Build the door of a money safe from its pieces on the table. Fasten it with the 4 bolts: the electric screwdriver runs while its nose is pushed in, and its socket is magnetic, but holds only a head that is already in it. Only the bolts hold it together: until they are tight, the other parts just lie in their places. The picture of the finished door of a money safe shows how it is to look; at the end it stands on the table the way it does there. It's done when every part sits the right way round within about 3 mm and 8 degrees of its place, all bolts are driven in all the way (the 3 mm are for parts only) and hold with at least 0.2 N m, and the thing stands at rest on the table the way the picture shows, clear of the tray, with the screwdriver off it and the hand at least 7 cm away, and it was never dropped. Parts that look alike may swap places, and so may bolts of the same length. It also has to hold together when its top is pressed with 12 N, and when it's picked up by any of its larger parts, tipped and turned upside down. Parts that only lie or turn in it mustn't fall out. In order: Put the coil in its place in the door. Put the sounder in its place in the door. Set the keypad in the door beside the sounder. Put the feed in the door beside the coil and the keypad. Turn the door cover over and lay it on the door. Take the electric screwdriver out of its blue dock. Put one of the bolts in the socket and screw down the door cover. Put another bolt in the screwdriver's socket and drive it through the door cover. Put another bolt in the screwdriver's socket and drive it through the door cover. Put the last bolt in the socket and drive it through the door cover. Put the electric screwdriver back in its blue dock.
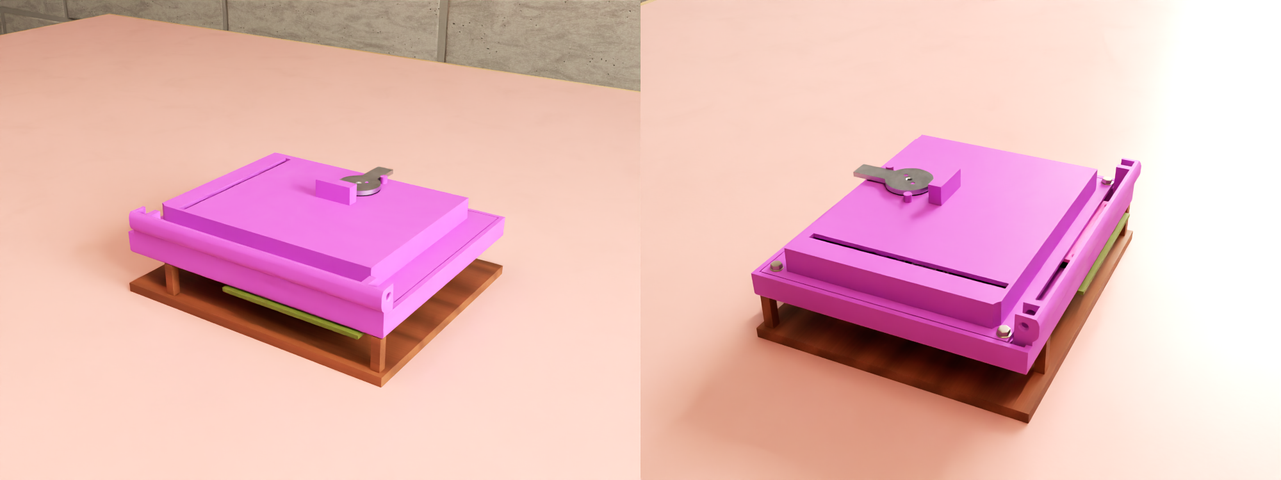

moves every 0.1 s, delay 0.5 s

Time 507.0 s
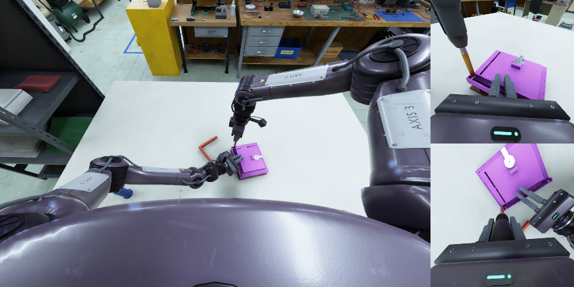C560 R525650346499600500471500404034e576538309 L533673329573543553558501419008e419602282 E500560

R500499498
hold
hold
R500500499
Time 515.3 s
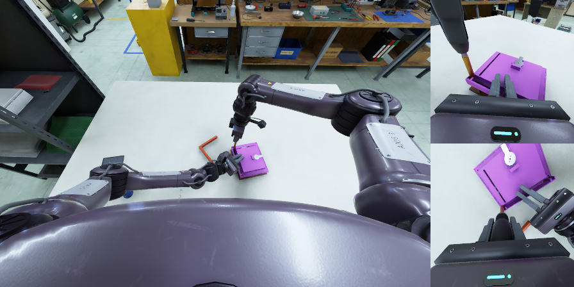C559 R525652347498600501472500404034e584562306 L534672330574541553558501419008e420606279 E500560

R504487498 L497508497
R503483498e496482503 L496503497498500504500
R503479499e496476503 L495498497
R500477499e497476502 L492490495498500503500e489492502
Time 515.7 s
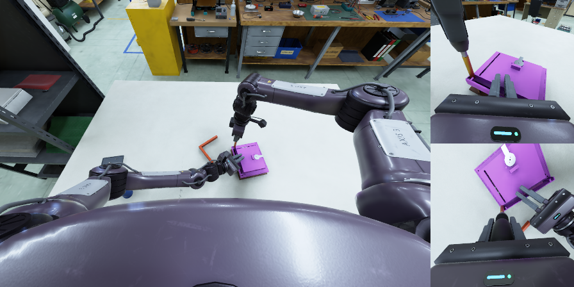C560 R525650346498600500472500404033e584558306 L534672330574541553558501418008e419606278 E500560

R500478498e499479501 L489482492499500502500
R499482498e498482501 L485478489e480487498
R499490497 L483482485
L486485490
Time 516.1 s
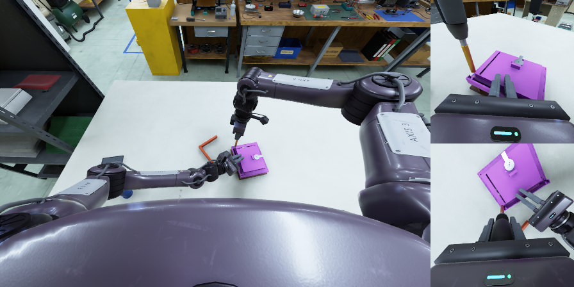C560 R526643346500600500472500404034e583549307 L532671329573544552558501418008e417604278 E500560

R500497500 L492490495
L497497497
hold
hold
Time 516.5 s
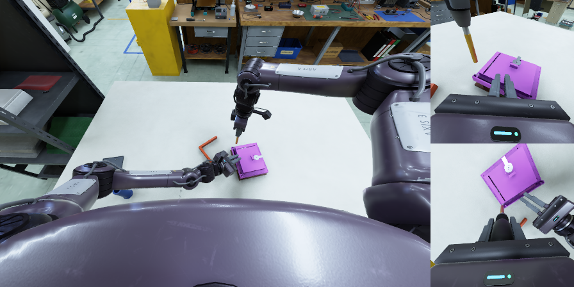C560 R526637346500600500472500404034e583543307 L527664324572546552558501418008e408600277 E500560

L500499499
hold
hold
hold
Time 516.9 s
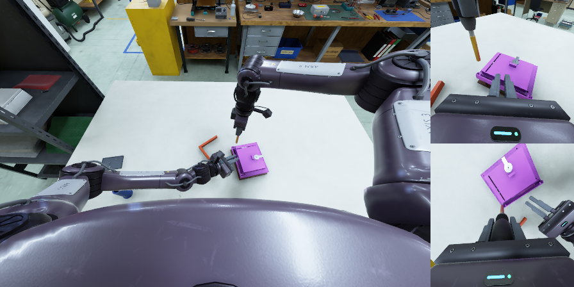C560 R526636346500600500472500404034e583543306 L524661323572546552558501418008e405599276 E500560

hold
hold
hold
hold
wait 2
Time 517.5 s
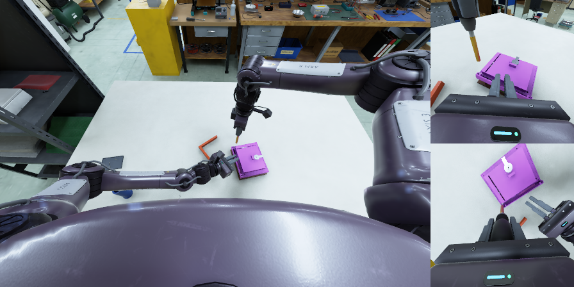C560 R526636346500600500472500404034e583543306 L524661323572545552558501418008e405599276 E500560

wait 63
L496500499498499500500
L490501500495498499500
L481502501491495498500
L473502501486492496500
L463503501482489495500
L454504502478487495500
L450505503476485495500
L450505503476484495500
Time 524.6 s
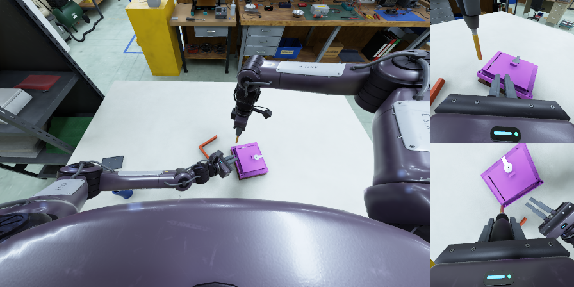C560 R526636346500600500472500404034e583543306 L521662324571548551560496420008e402598275 E500560

L450505503477483495500
L449505503477482496500
L451505502478481496500
L453505502480481497500
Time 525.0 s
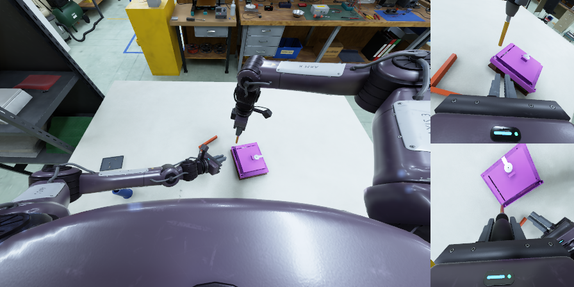C560 R526636346500600500472500404034e583543306 L504664325566558548572470437008e390590269 E500560

L454505502480481497500
L453504503480480498500
L451504503480479498500
L450504502481478498500e492484497
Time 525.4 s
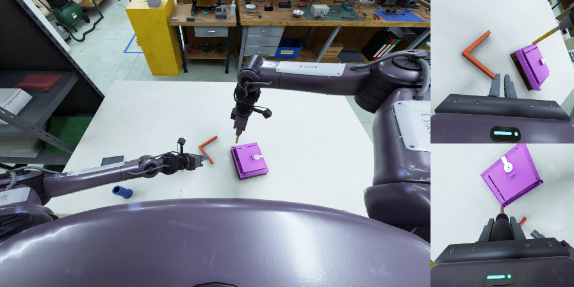C560 R526636346500600500472500404034e584543306 L482666326559569542581448473008e381581263 E500560

Re497497501 L450504502482477499500
L451503503482476500500
L451504503483476500500
L453504502485477501500
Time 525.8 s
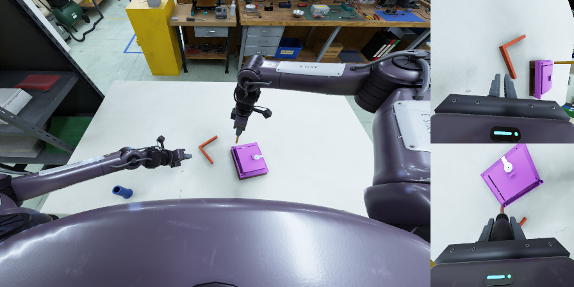C560 R526636346501600500472500404034e584543307 L461668328550579536581442514008e376574259 E500560

L454503502486477502500
L452503502486476502500
L450503502486474502500
L450503502487474503500
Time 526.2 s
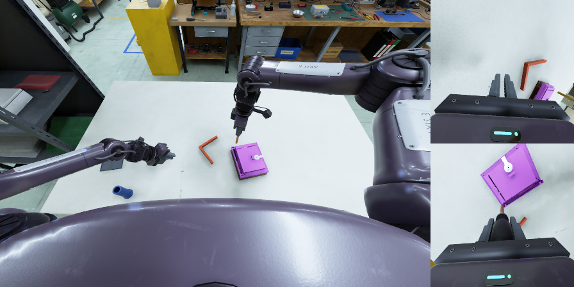C560 R526637346501600500472500404034e584542307 L439671329540587529567451556008e374569257 E500560

L451503502488474504500
L454502501489475504500
L454502502490475504500
L452502502490474505500
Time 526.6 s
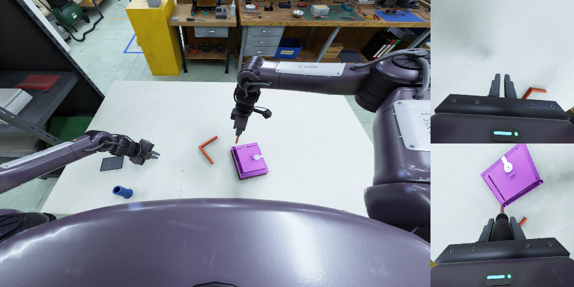C560 R526637346501600500472500404034e584542307 L417672330529593521541468586008e373567257 E500560

L451503502491473506500
L452503502492473507500
L457505501493476506500
L465507501495481505500
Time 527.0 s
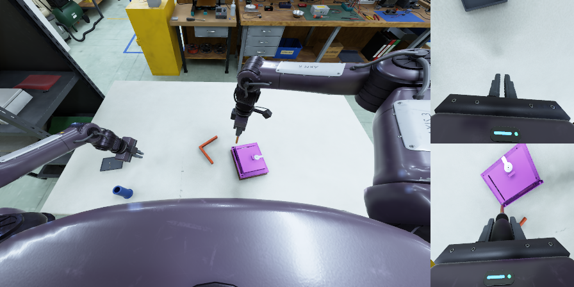C560 R526637346501600500472500404034e584542306 L396674332518598513505486599008e374568259 E500560

L477509500497488504500
L489510499498494503500
L496509499500497502500
L499507499
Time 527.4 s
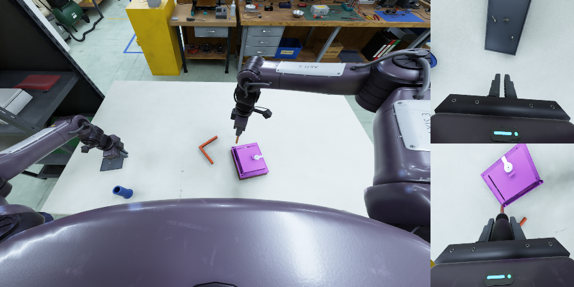C560 R526637346501600500472500404034e584542306 L374676333506600504465498594008e378571266 E500560

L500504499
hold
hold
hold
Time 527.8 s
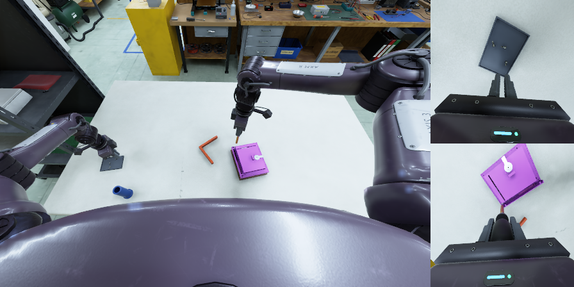C560 R527637346501600500472500404034e584542306 L365681334501600500450500587008e382575271 E500560

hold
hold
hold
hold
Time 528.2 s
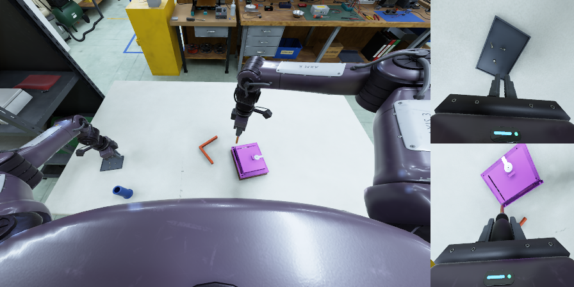C560 R526637346501600500472500404034e584542306 L365683334501600501450500586008e383575272 E500560

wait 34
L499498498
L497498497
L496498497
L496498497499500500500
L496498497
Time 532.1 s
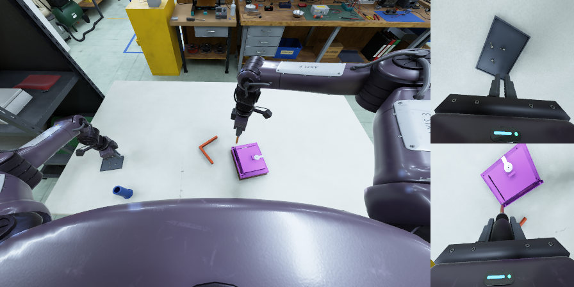C560 R526637346501600500472500404034e584542306 L365682334500600501450500586008e383575272 E500560

L496498498500501501500
hold
hold
hold
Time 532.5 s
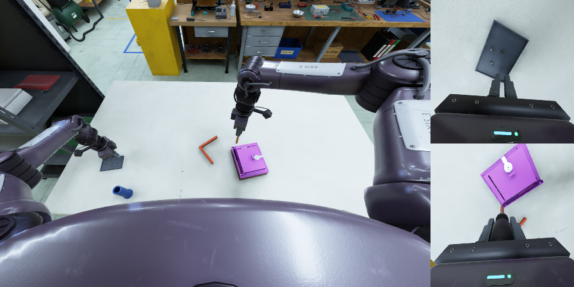C560 R526637346501600500472500404034e584542306 L363682334501600500450500586008e383575272 E500560

hold
hold
hold
hold
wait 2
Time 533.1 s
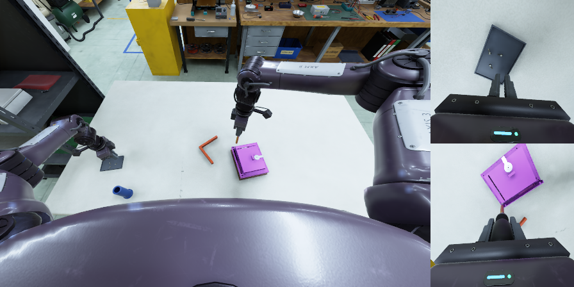C560 R526637346501600500472500404034e584542306 L361682333500600500450500587008e383575272 E500560

hold
L501498498
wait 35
L502499497500497500500
L502499495500494500500
L502498493500489500500
L502498491500483500500
L503498488500479500500
L503498487500477500500
L502498490500481500500
L501499493501488500500
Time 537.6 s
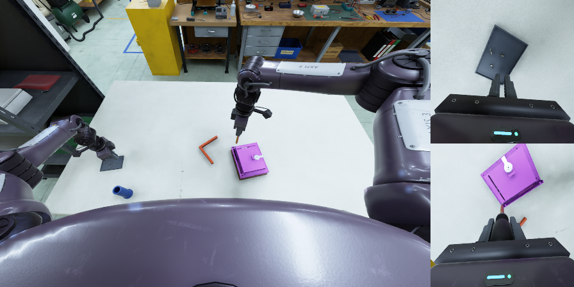C560 R526637346501600500472500404034e584542306 L361682332500600500445500583008e382575271 E500560

L501499496501494500500
L501499498500498500500
hold
hold
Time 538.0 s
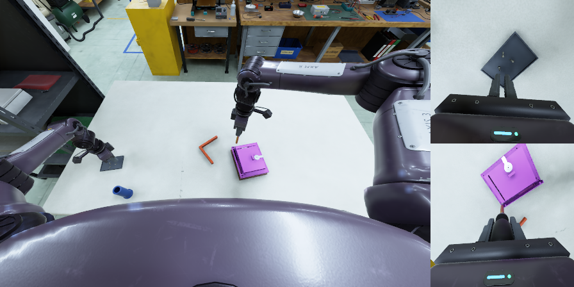C560 R526637346501600500472500404034e584542306 L362682329500600500424500565008e380575266 E500560

hold
hold
hold
hold
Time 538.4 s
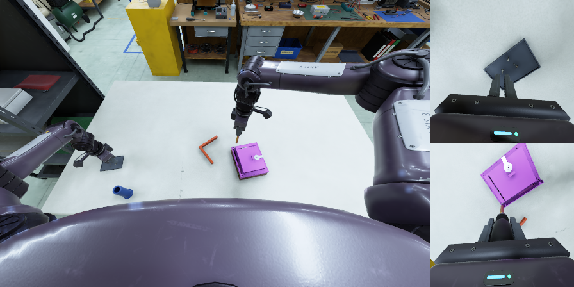C560 R527637346501600500472500404034e584542306 L362682327500600500417500555008e379575265 E500560

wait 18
L502500498
L502503498
L501506499
L501508499
L501507499
L501505498
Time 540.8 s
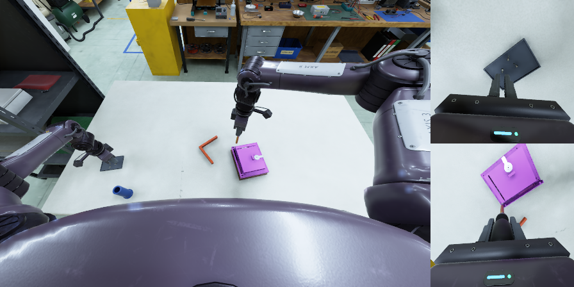C560 R526637346501600500472500404034e584542306 L362682327500600500417500555008e379575265 E500560

L502503498
L501502498
L501501499
hold
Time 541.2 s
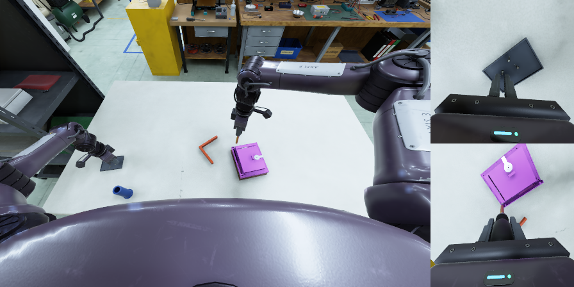C560 R526637346501600500472500404034e584542306 L362686327500600500417500555008e381577266 E500560

hold
L501500499500500500492
hold
hold
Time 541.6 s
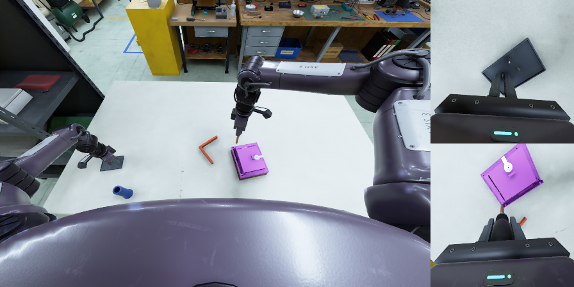C560 R526637346501600500472500404034e584542306 L362687327500600500417500555008e381578267 E500560

hold
hold
hold
hold
hold
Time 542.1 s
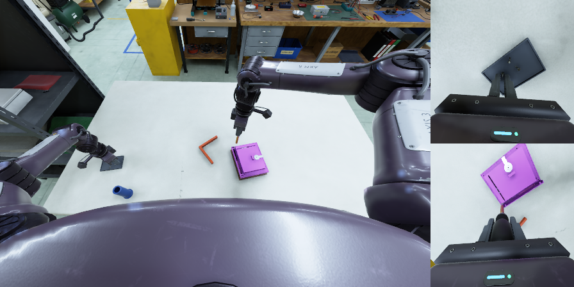C560 R526637346501600500472500404034e584542307 L362687327500600500417500555002e381578267 E500560

hold
hold
hold
hold
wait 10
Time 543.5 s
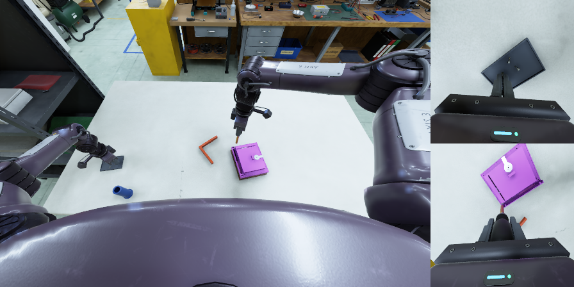C560 R526637346501600500472500404034e584542307 L362687327500600500417500555002e381578267 E500560

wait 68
R500498498500498500500 L502498498
R499497497500493500500e494491501 L502495498
R497496494500483500500e492485502 L502489499e496493500
R494494491501473500500 L501483498
R491493490501465500500 L504478499501502499500
R491494488500459500500 L512479498502507498500
R489493488499456500500e488486502 L523482499504515496500
R489493487499454500500 L535488499507524493500
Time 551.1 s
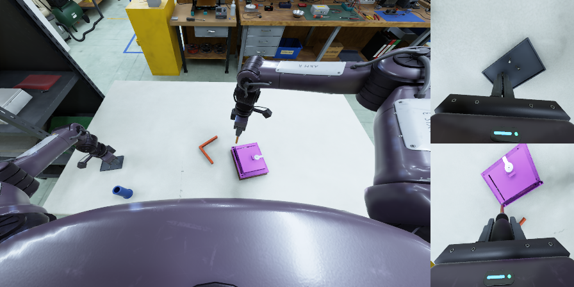C560 R526635345501600500479500402034e583538306 L362685327500600500417500555002e380575266 E500560

R490493488500454500500 L543494498509530492500
R490493487500455501500 L547497498511532493500
R490492488500455501500 L550498498513533493500
R489492488500455500500 L553497499515535493500
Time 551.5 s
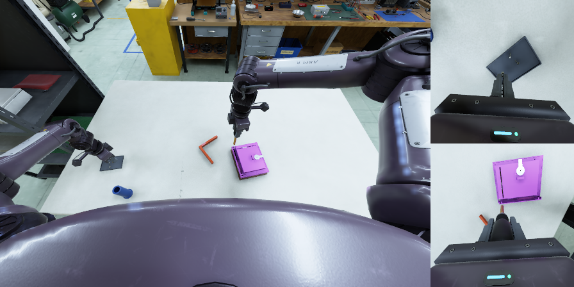C560 R522634341501600500535500406034e580533307 L366677327502600502421500562002e376570261 E500560

R489493487499455500500 L553497499517536494500
R489493488499455501500 L552497499519535496500
R490494489500457501500 L551497498520533497500
R492496490500461500500 L550497498521531497500
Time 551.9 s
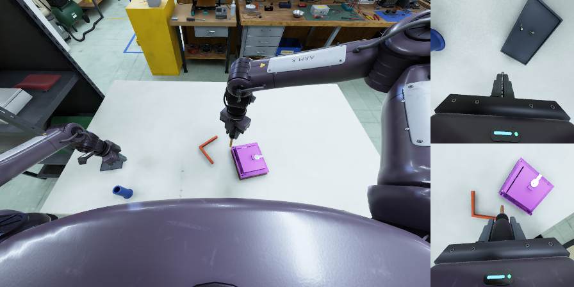C560 R517631336500600500587500451034e576528307 L384675327516598512457496590002e373567254 E500560

R493500492500469500500 L550497499522530498500
R495506493500479501500e489498501 L551497499524530500500
R498510496500489501500 L552497499526530501500
R501511498500496500500 L553497498527529502500
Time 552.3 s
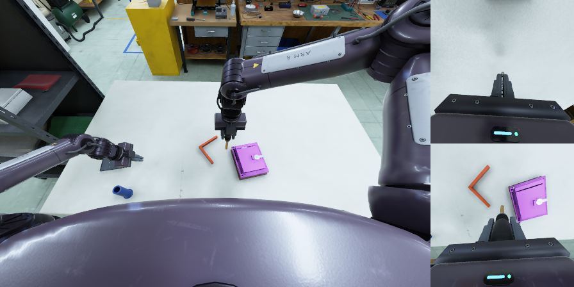C560 R511629332500600499598500517034e571523307 L407674327533591524507472596002e372565251 E500560

R501510499 L552496498528527502500
R501507499500500500500 L549496499528524503500
R501503499 L549497498529523504500e509518509
L551496498531523505500
